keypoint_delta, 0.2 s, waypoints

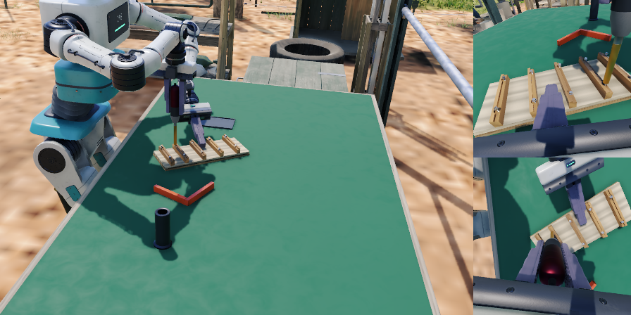R -165 672 1573, 0 100 0, 97 0 -24, 33. L -74 807 1605, 30 45 -84, -94 0 -34, 0. Base. Camera 1598, 3 47 88, 100 -6 0

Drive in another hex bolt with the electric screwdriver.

R501503499531500493467500508 L500507501498505502498506502 B500500500
